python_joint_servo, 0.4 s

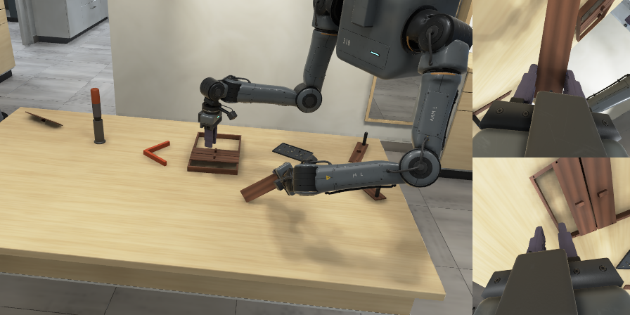R joints 5 -5 21 97 -30 -102 54, 441 -320 129, 0 0 -100, -70 -71 -1, 26. L joints 18 26 -49 84 -65 3 122, 305 -25 115, -26 -83 -50, 34 -56 75, 47. Torso joints 554. Base. Camera 1030 1065 893, -40 -78 -48, -90 42 6
right.servo_j([0.089, -0.080, 0.368, 1.697, -0.530, -1.778, 0.938])
right.gripper.move(0.026)
left.servo_j([0.316, 0.449, -0.850, 1.465, -1.134, 0.049, 2.132])
left.gripper.move(0.047)
torso.move(0.554)
base.move(0.000, 0.000, 0.000)

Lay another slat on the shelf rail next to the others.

right.servo_j([0.089, -0.080, 0.367, 1.697, -0.530, -1.778, 0.939])
left.servo_j([0.265, 0.572, -0.796, 1.432, -1.014, 0.419, 2.286])
left.gripper.move(0.037)
